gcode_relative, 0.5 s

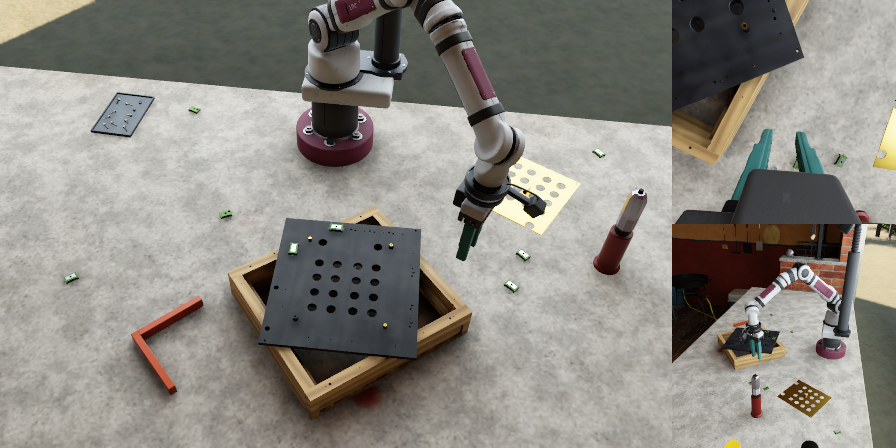R 357 285 97, -5 -5 -100, -91 42 3, 27. Camera 1135 169 966, -67 -10 -73, -15 99 0

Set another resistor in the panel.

G91 G1 X-0.3 Y82.0 Z-29.4 A2.0 B-2.1 C-12.1 S23.8
